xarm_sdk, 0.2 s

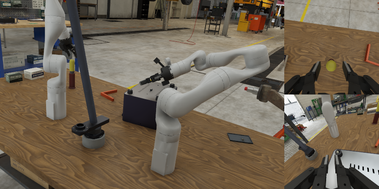R 328 -27 229, -61 67 -42, 79 54 -29, 15. L 406 618 239, 49 8 -87, 16 -99 0, 57. Camera -730 -706 627, 79 51 -35, 57 -82 10
right.set_servo_cartesian([328.4, -27.2, 228.9, -145.1, -59.0, 93.5])
right.set_gripper_position(153)
left.set_servo_cartesian([406.0, 617.6, 238.8, 179.7, -29.8, 9.2])
left.set_gripper_position(563)

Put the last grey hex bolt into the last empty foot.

right.set_servo_cartesian([335.0, -45.8, 227.3, -137.8, -51.4, 83.2])
